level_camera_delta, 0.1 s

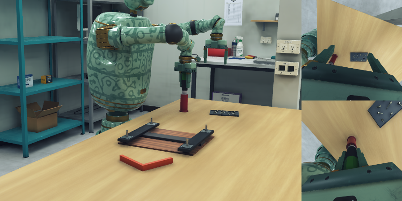R 184 361 2207, 0 100 0, 73 0 -68, 30. L 362 251 2360, 0 100 0, 92 0 -39, 102. Base. Camera 502, 0 20 98, 100 -2 0

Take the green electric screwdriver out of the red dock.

R500472500500500500471 L516526493500496500508
